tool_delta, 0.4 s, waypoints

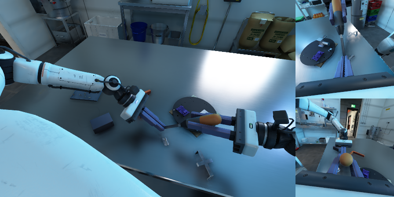R 151 386 256, -87 25 42, 44 6 89, 34. L 55 496 296, 73 62 -30, -38 1 -92, 3. Base. Head 33 47. Camera 1305, 0 74 68, 100 0 0

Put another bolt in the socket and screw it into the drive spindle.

R500499500501500500466 L501500501500500500507 B500500500 E499500
